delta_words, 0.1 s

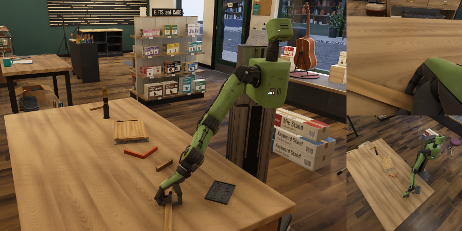R -8 753 1001, 2 90 -44, -100 2 0, 17, tips 17 24 107, 17 67 108, 6 44 74, -10 40 66. Base. Camera 750, 0 34 94, 100 -1 0

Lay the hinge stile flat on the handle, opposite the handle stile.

R right 0 tipaway 0 close 5t501503500i501495500m500500500r500500500 B500500500
